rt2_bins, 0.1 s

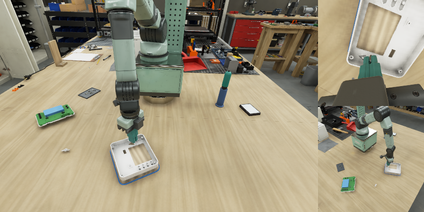R 421 -87 51, 0 1 -100, 85 -53 -1, 4. Camera 887 24 534, -82 -2 -57, -4 100 2

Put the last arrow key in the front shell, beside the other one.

0 128 128 127 128 128 128 246
